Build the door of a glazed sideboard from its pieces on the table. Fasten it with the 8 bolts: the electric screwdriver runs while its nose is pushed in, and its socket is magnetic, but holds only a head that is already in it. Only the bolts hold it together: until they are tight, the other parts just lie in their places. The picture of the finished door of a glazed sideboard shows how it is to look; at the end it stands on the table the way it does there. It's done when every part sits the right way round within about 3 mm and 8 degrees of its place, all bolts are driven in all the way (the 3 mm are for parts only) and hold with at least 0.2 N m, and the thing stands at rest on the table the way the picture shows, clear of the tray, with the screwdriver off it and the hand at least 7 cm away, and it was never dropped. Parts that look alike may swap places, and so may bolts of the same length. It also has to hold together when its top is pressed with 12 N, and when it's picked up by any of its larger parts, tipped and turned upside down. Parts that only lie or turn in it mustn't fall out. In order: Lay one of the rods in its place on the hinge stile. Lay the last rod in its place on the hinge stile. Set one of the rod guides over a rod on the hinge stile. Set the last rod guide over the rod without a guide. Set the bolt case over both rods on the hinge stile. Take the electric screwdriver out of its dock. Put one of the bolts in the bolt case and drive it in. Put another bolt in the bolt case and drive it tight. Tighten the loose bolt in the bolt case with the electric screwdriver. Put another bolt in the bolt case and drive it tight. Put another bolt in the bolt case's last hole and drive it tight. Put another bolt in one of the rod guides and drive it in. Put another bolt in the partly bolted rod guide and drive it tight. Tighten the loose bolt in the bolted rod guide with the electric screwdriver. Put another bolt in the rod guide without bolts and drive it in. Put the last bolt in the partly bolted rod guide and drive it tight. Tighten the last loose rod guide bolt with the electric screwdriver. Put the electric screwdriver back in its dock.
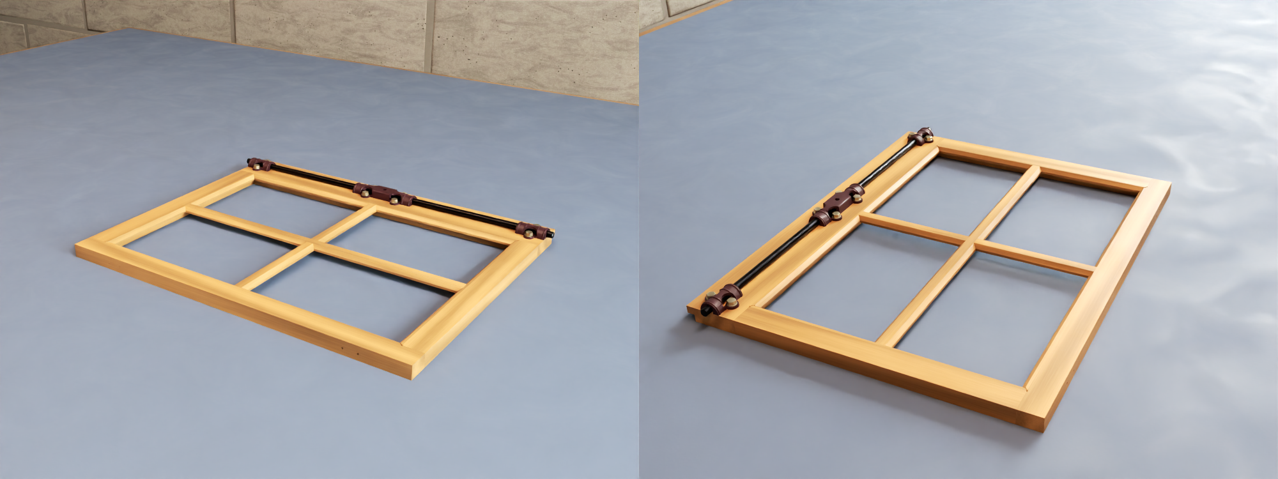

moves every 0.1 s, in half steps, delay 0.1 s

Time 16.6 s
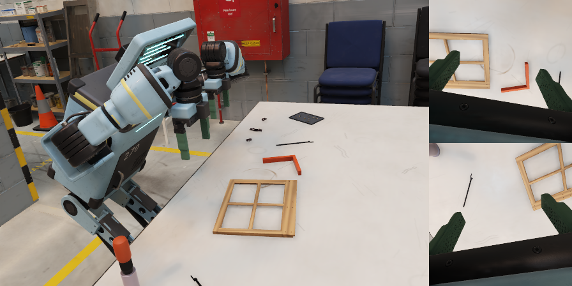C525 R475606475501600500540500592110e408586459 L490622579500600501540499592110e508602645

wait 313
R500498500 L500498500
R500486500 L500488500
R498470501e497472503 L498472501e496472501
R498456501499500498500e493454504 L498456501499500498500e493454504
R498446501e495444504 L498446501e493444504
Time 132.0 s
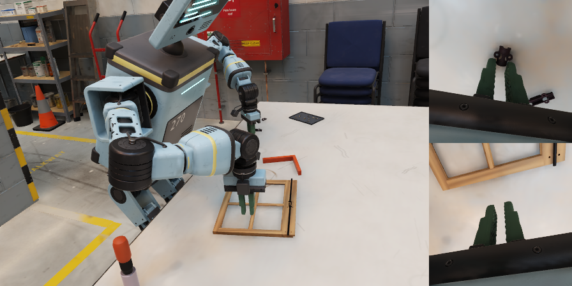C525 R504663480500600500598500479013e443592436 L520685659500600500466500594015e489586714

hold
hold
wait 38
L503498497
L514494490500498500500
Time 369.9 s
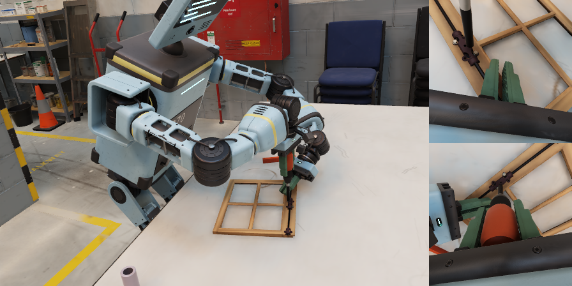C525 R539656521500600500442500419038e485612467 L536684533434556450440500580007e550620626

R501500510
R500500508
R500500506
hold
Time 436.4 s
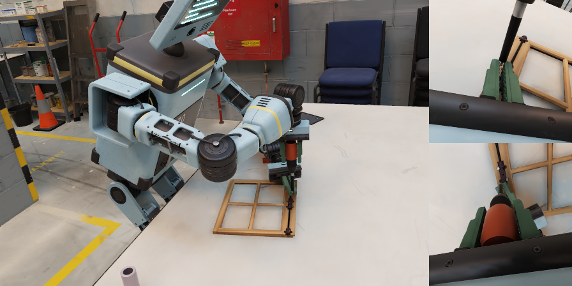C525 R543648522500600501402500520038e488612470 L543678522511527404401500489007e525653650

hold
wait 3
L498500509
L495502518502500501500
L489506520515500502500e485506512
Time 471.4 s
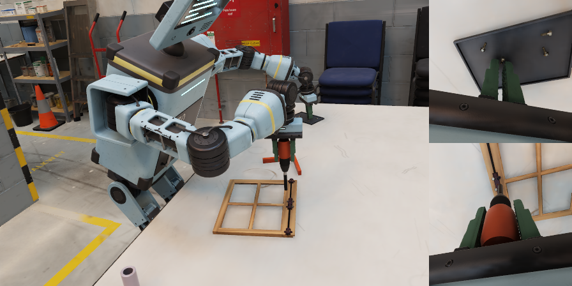C525 R537643516500600501402500520038e484603462 L596686699509600502482500598007e519602700

L501504502
L501506502
hold
L500504500
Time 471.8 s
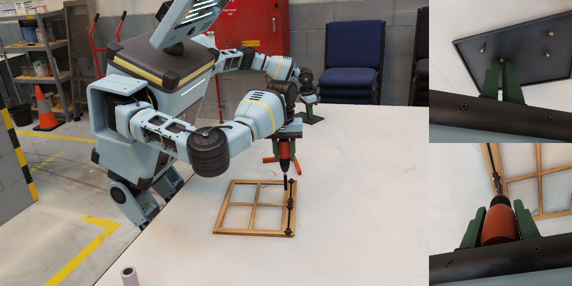C525 R537643516500600501402500520038e484603462 L596687699509600502482500598007e519603700

L500504500
L500504500
L500500500
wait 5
L500500500500500500497
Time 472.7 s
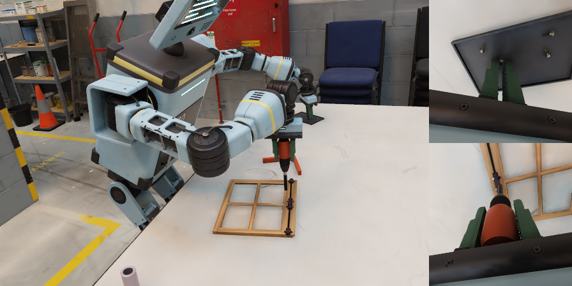C525 R537643516500600501402500520038e484603462 L596688699509600502482500598007e519603700

hold
L500500500500500500497
hold
L500498500
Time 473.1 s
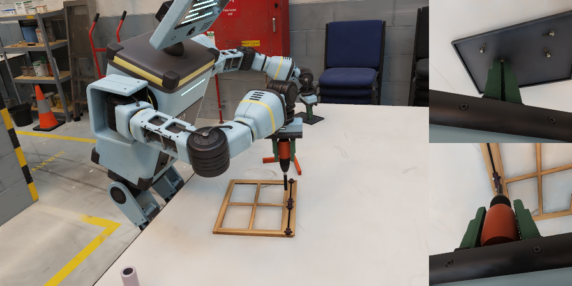C525 R537643516500600501402500520038e484603462 L596688699509600502482500598002e519603700

L500492500500500500504
L501486502
L501484502
L501484502
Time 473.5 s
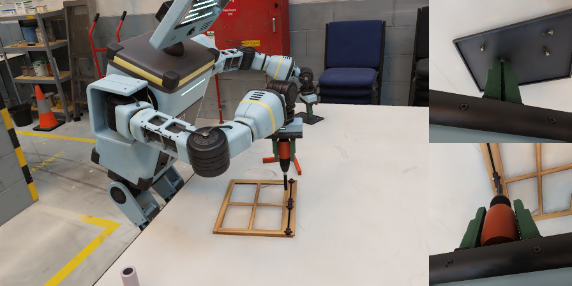C525 R537643516500600501402500520038e484603462 L596686699509600502482500598002e519602700

L500486500
L500490500
hold
hold
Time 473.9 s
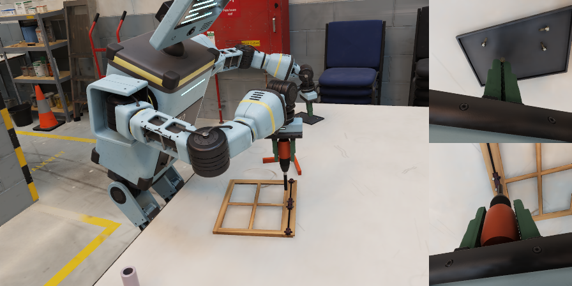C525 R537643516500600501402500520038e484603462 L596683699509600502482500598002e518601701

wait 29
L499500498
L497496488499498502500
L491492475499496504500
L480488451497490511500
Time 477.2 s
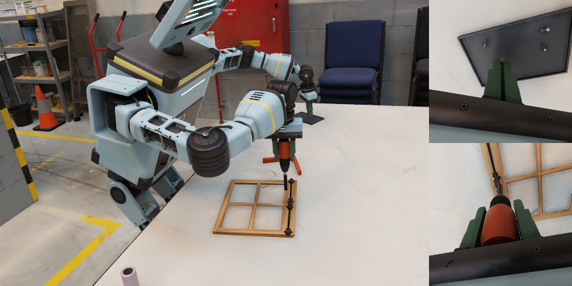C525 R537643516500600501402500520038e484603462 L596682698508600502481500598002e518601701

L472484429496484516500
L465482412495482520500
L460480407493480521500
L459480403491480521500
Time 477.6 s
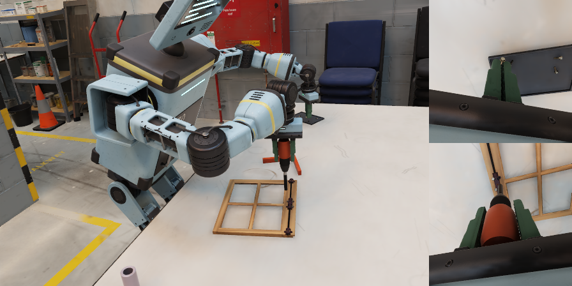C525 R537643516500600501402500520038e484603462 L589679681496600499470500595002e520601700

L460482401491480521500
L462490400489480522500
L464498398489478522500
L465500396489478522500
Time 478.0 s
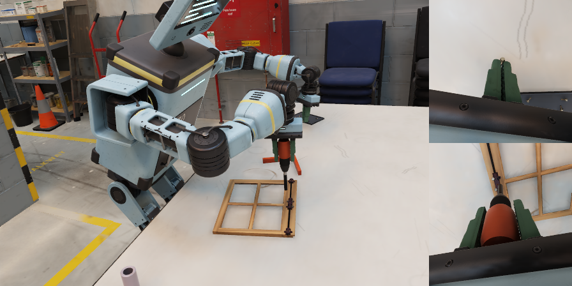C525 R537643516500600501402500520038e484603462 L580676659481598491455500589002e523605697

L465500396487480520500
L465498396486480518500e521518478
L466498397486478518500
L468496399486478518500
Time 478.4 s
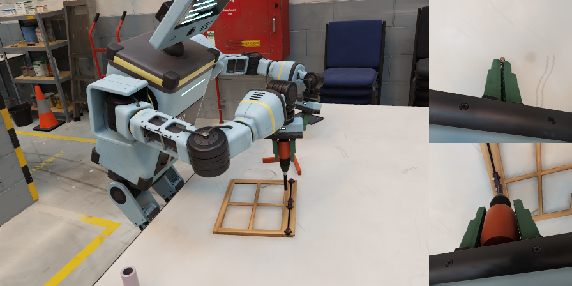C525 R537643516500600501402500520038e484603462 L572675636469593478441499581002e528610691

L468496399484480517500
L466496399484480517500
L465496402483478515500
L467498403483478515500
